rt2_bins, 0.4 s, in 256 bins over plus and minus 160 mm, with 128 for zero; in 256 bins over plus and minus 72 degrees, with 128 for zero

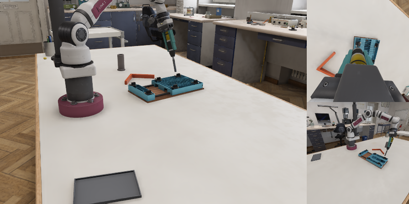R 486 202 926, 18 -29 -94, 21 -92 33, 33. Camera -106 -1009 1186, 35 86 -38, 93 -38 0

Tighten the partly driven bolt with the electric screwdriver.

0 149 96 134 153 133 129 252
